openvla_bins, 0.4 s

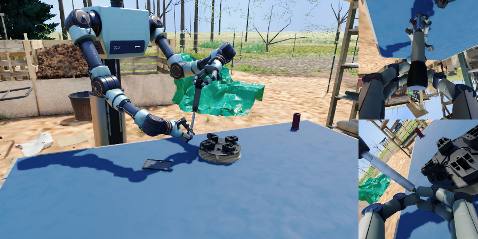R 55 55 1170, 70 14 70, 32 82 -48, 0, tips 0 -6 129, 12 5 130, -12 4 129. L 97 -165 1153, -59 73 -33, 62 15 -77, 27, tips 0 22 145, 12 -21 146, -12 -22 146. Base. Camera 1289, 0 -95 -32

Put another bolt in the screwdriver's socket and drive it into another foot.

128 127 128 123 157 130 1 128 128 128 128 128 128 128 128 128 128 128 128 128 128 128 24 128 128 128 128 128 128 128 128 128 128 128 128
